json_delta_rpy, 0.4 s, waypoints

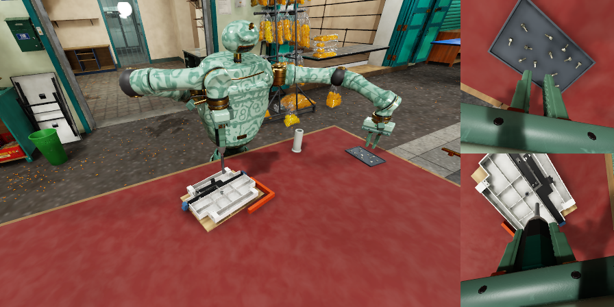R 492 -243 241, 0 0 -100, -99 17 0, 33. L 573 471 59, 0 -1 -100, -92 -38 0, 17. Base. Camera 1079 -452 598, -77 32 -55, 41 91 -5

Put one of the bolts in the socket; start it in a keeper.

{"right": {"position": {"x": 0.0, "y": 0.1, "z": 1.0}, "rotation": {"roll": 0.0, "pitch": -0.2, "yaw": 0.4}, "grip": 0.00}, "left": {"position": {"x": -0.8, "y": 6.7, "z": -15.1}, "rotation": {"roll": 0.0, "pitch": 0.2, "yaw": 10.4}, "grip": 0.10}, "base": {"forward": 0.2, "left": -0.3, "turn_left": 0.0}}
